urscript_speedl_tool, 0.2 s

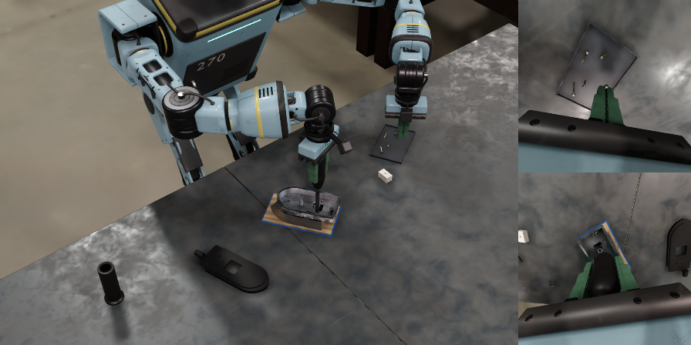R 96 1216 1273, 0 100 -1, -57 -1 -82, 35. L 358 1355 1570, 0 100 -1, 99 0 -11, 2. Base. Camera 2164, -3 69 72, 100 4 0

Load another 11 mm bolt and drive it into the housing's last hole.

speedl(in_tool([0.000, 0.000, 0.002, 0.00, 0.00, 0.00]), a=5) # right
rq_move(255) # right
speedl(in_tool([0.000, 0.000, 0.000, 0.00, 0.00, 0.00]), a=5) # left
rq_move(255) # left
set_base([0.000, 0.000, 0.00])
